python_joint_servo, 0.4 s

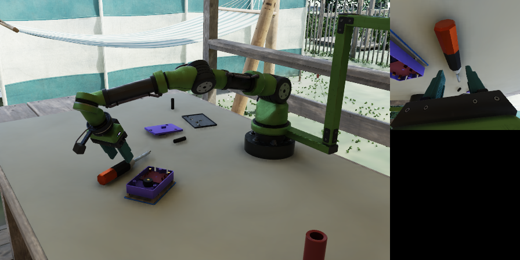R joints -6 72 -39 39 -26 125 92, 497 -111 59, -47 -20 -86, 44 -90 -3, 50. Camera 922 906 548, -53 -77 -35, -83 56 1
arm.servo_j([-0.104, 1.249, -0.686, 0.684, -0.458, 2.179, 1.597])
arm.gripper.move(0.050)

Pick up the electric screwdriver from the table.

arm.servo_j([-0.112, 1.256, -0.689, 0.673, -0.448, 2.164, 1.626])
